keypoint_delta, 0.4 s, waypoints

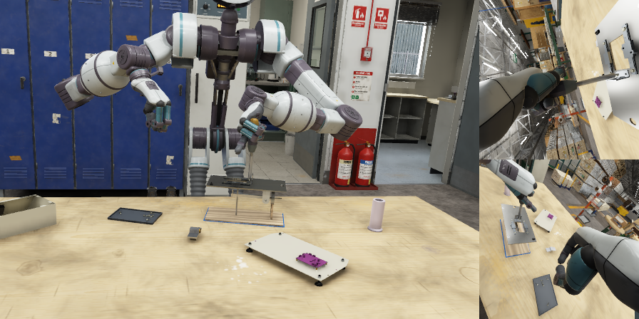R -248 257 1348, 0 100 0, 66 0 -75, 0, tips 24 46 134, 27 71 136, 9 54 93. L 106 259 1306, 63 40 -67, 71 6 70, 0, tips 85 -118 98, 31 -40 86, 8 -44 69. Base. Camera 532, 2 24 97, 100 -6 0

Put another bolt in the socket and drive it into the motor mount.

R500500500t500500500i500500500m500500500 L501507500t499500501i500499494m500495499 B500500500
